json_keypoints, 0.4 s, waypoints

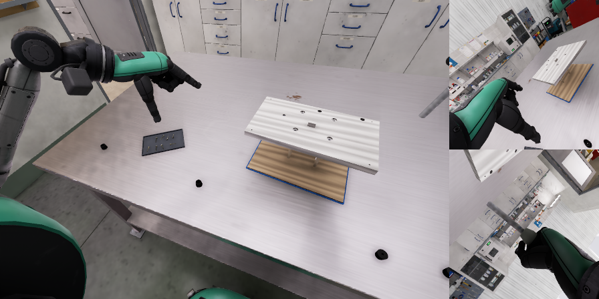R 595 -246 354, 79 -62 0, 62 78 -9, 0, tips 35 63 103, 20 37 68, 5 36 69, -10 32 64, -21 31 62. L 448 275 253, 28 -19 -94, -78 53 -34, 71, tips 15 12 123, 15 -104 124, 6 -44 74, -10 -40 66, -21 -39 60. Base. Head 22 39. Camera 153 32 491, 60 29 -75, 36 -93 -6
{"right": {"points": [501.0, -171.4, 353.8, 589.1, -253.4, 355.1, 601.4, -237.8, 353.4], "thumb": [35.0, 63.4, 102.7], "index": [19.8, 37.3, 67.8], "middle": [5.4, 36.4, 68.5], "ring": [-9.5, 32.2, 64.2], "little": [-21.4, 30.5, 62.0]}, "left": {"points": [414.3, 298.7, 366.2, 412.6, 299.5, 237.9, 483.6, 251.4, 269.1], "thumb": [15.1, 12.3, 123.0], "index": [15.3, -104.1, 124.3], "middle": [6.1, -43.9, 74.5], "ring": [-10.1, -39.9, 66.2], "little": [-21.4, -38.8, 59.6]}, "base": [0.0, 0.0, 0.000], "head": [0.378, 0.682]}

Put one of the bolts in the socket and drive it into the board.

{"right": {"points": [544.0, -104.7, 370.6, 635.7, -182.1, 359.8, 646.8, -165.8, 356.5], "thumb": [34.4, 65.2, 101.6], "index": [19.6, 45.1, 58.7], "middle": [5.2, 42.4, 56.7], "ring": [-10.9, 42.2, 51.2], "little": [-22.1, 39.4, 49.0]}, "left": {"points": [414.1, 298.9, 366.4, 412.4, 299.5, 238.0, 483.3, 251.5, 269.3], "thumb": [15.0, 12.0, 123.1], "index": [15.8, -105.7, 124.1], "middle": [6.1, -43.9, 74.4], "ring": [-9.5, -40.2, 66.6], "little": [-20.8, -38.9, 59.8]}}
